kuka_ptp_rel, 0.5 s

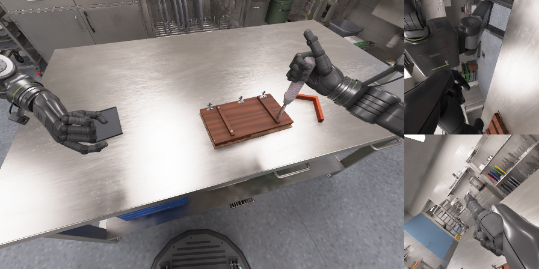R joints 70 78 -69 105 24 26 144, 531 -241 256, 8 100 6, 99 -9 14, 0, tips 65 95 80, 22 34 65, 5 31 59, -11 28 54, -27 36 69. L joints 102 67 -95 96 -27 88 20, 417 219 151, 21 -79 -57, 97 26 0, 39, tips 15 -10 116, 15 -84 116, 6 -43 74, -10 -41 66, -22 -39 59. Torso joints 179. Base. Camera 157 -6 490, 58 -4 -81, -6 -100 1

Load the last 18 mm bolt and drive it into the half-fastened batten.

R: PTP_REL {A1 -1.33, A2 -0.57, A3 0.31, A4 -0.17, A5 1.00, A6 0.08, A7 -1.88}
L: PTP_REL {A1 0.00, A2 -0.13, A3 0.00, A4 -0.15, A5 0.01, A6 0.04, A7 0.01}
